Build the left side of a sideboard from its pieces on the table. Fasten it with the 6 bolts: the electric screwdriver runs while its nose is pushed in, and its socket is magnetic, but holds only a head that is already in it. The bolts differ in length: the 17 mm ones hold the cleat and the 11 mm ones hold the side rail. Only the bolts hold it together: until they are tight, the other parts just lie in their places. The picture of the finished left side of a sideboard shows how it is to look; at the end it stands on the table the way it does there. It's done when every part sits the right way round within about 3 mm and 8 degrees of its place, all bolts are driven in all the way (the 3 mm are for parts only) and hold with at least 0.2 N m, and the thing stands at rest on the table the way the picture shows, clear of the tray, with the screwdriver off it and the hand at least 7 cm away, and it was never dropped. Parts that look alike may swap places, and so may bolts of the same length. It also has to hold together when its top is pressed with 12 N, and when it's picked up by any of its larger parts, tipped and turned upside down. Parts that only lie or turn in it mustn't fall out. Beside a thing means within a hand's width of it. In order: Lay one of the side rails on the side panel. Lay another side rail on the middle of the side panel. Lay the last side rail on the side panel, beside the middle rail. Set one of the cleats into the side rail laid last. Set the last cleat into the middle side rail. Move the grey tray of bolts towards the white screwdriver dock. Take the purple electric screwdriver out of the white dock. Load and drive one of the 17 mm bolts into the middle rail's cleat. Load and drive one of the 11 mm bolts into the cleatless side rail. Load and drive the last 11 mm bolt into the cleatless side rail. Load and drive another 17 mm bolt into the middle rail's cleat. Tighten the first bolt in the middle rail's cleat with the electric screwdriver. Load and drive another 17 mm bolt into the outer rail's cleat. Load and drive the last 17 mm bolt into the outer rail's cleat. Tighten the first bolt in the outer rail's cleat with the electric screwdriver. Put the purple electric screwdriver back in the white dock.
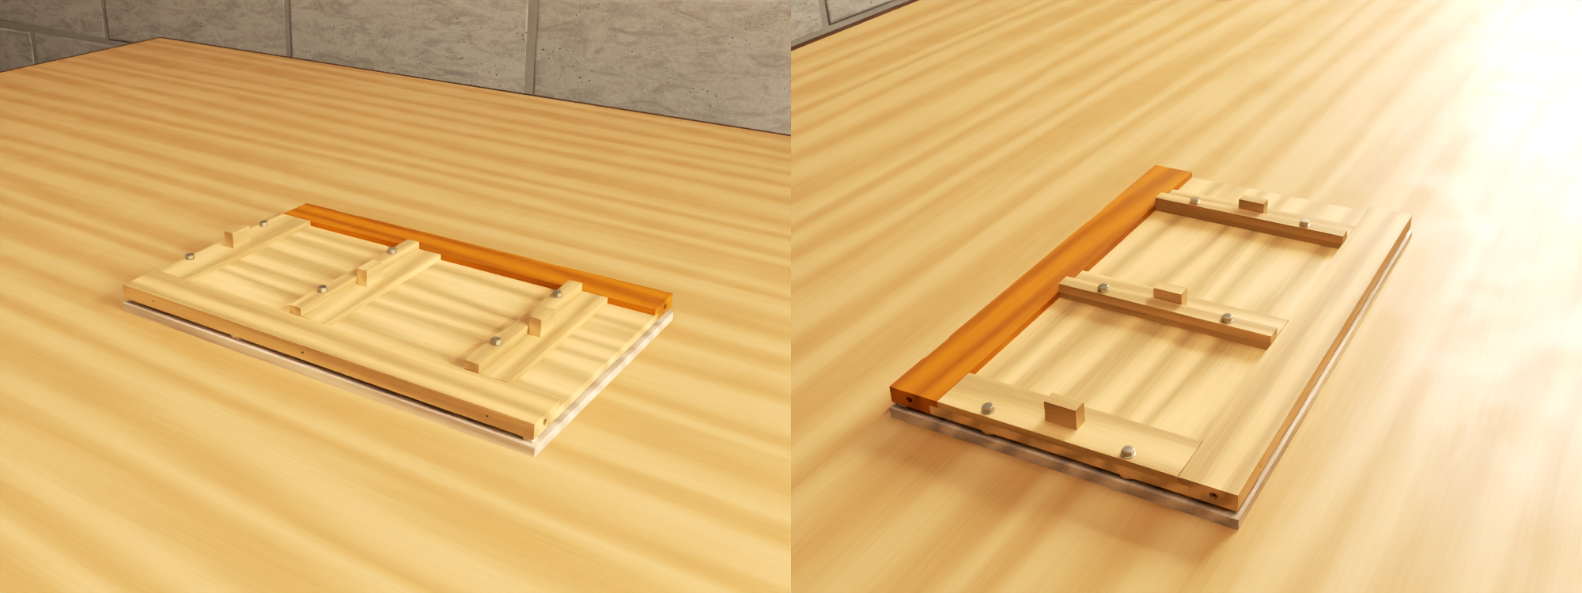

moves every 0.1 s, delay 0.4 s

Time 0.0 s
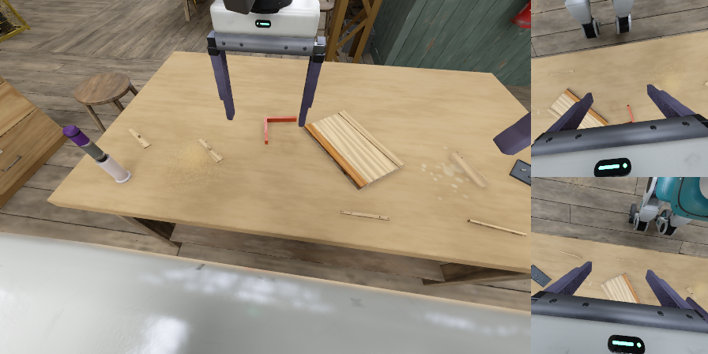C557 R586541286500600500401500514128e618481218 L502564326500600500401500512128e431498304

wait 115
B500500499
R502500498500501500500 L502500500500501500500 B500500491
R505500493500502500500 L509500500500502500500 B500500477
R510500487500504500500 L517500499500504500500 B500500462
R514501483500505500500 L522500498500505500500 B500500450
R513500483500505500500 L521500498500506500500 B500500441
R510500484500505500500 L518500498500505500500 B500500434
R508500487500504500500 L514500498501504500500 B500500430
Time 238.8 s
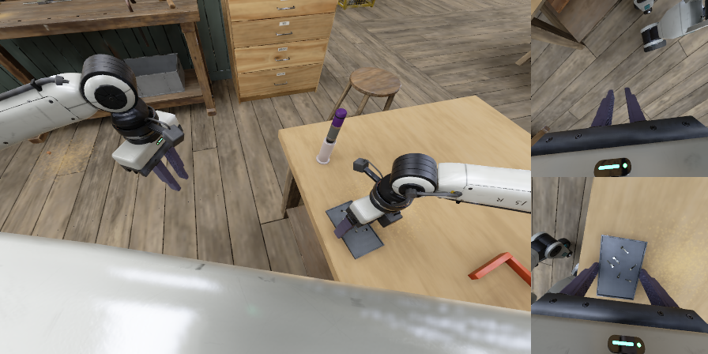C557 R567637297500600500592500538096e627543262 L447608315500600500471500404026e381549281

hold
R500500500500500500520
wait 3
R500499499
R500491499
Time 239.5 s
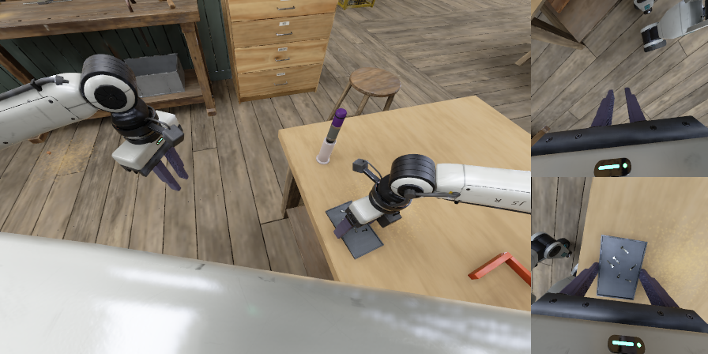C556 R567637297501600500592499538099e627544263 L447608315500600500471500404026e381549281

R500482500
R500475500
R500473499
R500477499
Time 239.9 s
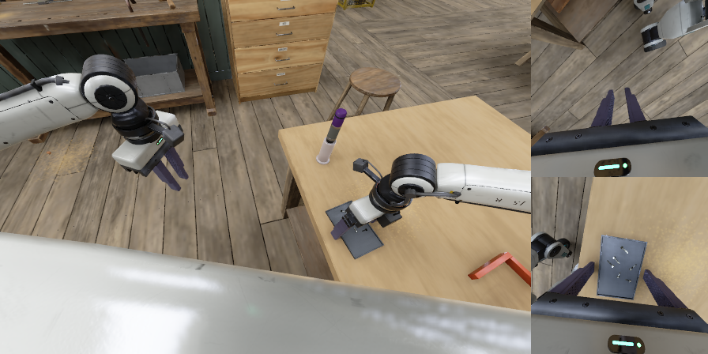C557 R567636297500600500592500538116e627543262 L447608315500600500471500404026e381549281

R500484500e501490499
R500491500 Le500501500
Re500497501
hold
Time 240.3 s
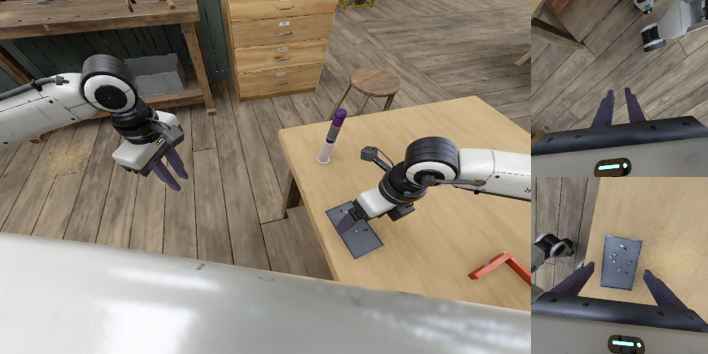C556 R567625297500600500592500538116e629538260 L447608315500600500471500404026e381549281

hold
hold
hold
hold
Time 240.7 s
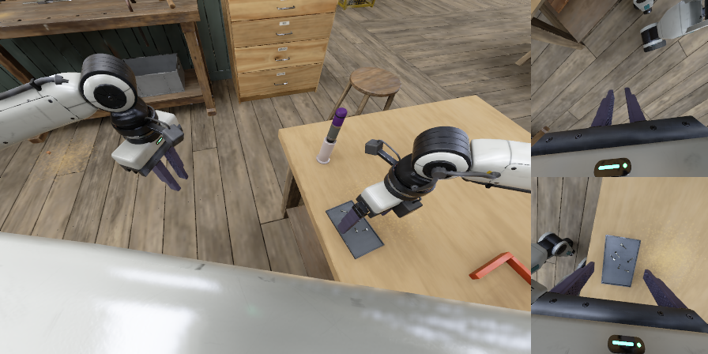C557 R567622297500600500592500538116e629536260 L447607315500600500471500404026e381549281

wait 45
R500499500
R500493500
R499485500500500500460
R498474502500500500460
R498463506500500500460
R498458513500500500460
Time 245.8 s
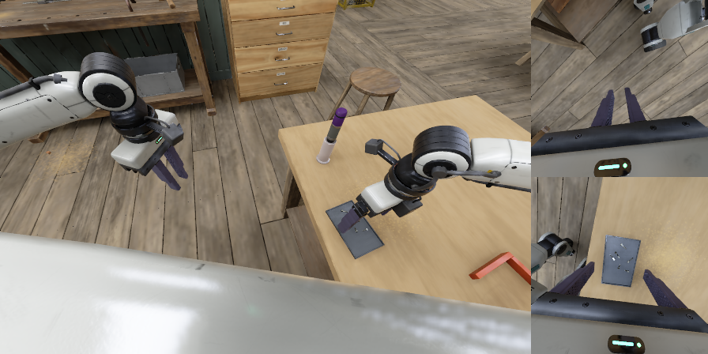C557 R567621297500600500592500538116e629535260 L447607315500600500471500404026e381549281

R497459522500500500474
R495465530
R493472536e482484523
R491477541
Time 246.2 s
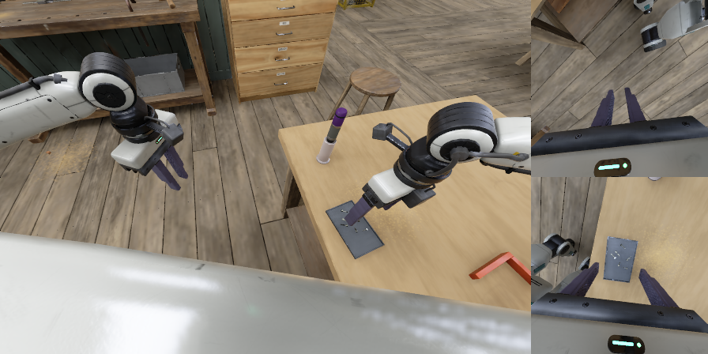C557 R566608299500600500592500538076e629530261 L447607315500600500471500404026e381549281

R490480543
R491482545
R491481546
R491481546
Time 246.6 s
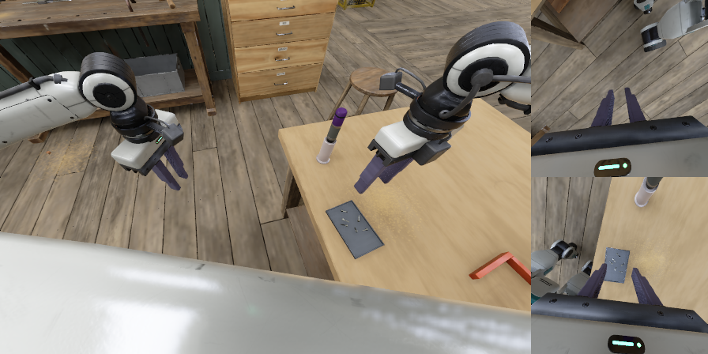C557 R563593313500600500592500538058e622524270 L447607315500600500471500404026e381549281

R492482547501500499500
R492483546
R493483542
R494486536
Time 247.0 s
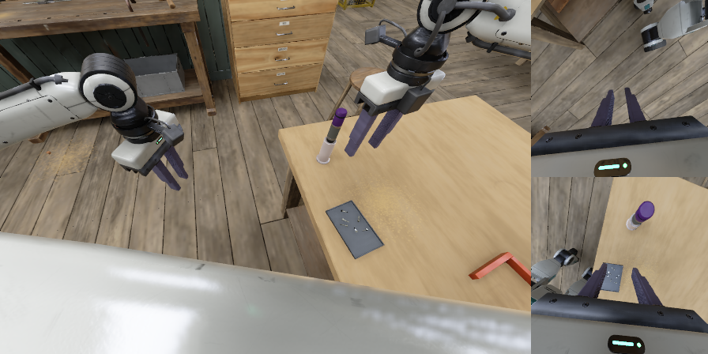C557 R559585333500600499592501538058e609521281 L447607315500600500471500404026e381549281

R496491530
R498500520
R500508509
R501508503
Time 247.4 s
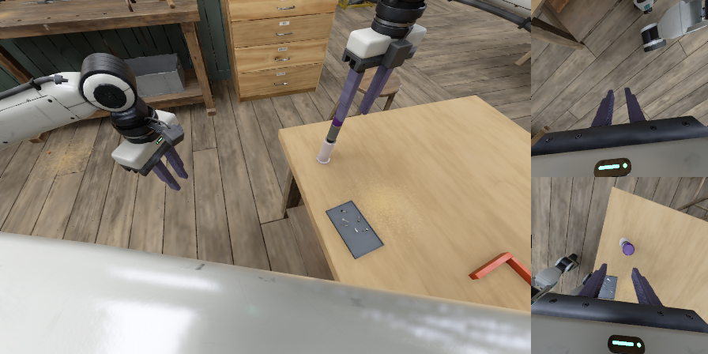C557 R555577352500600499592500538058e592518290 L447607315500600500471500404026e381549281

hold
hold
hold
hold
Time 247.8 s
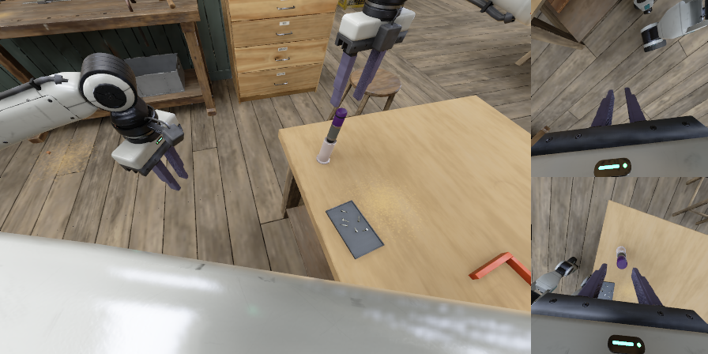C557 R554577359500600499592500538058e587519293 L447607315500600500471500404026e381549281

hold
hold
hold
hold
hold
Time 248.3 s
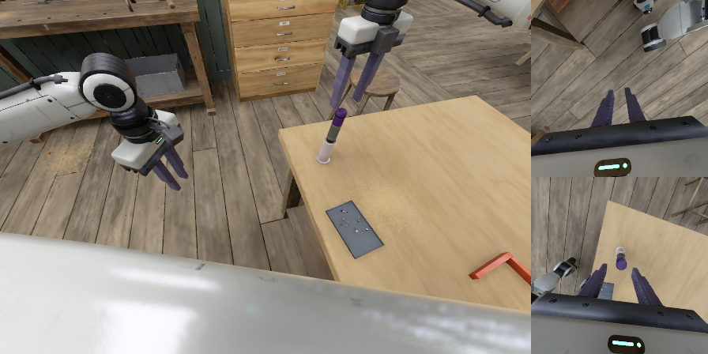C557 R554578359501600500592499538058e587519293 L447607315500600500471500404026e381549281

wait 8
R500507502
R501517503
R502525502
R502529500
R502531499
R502532499
R501531500
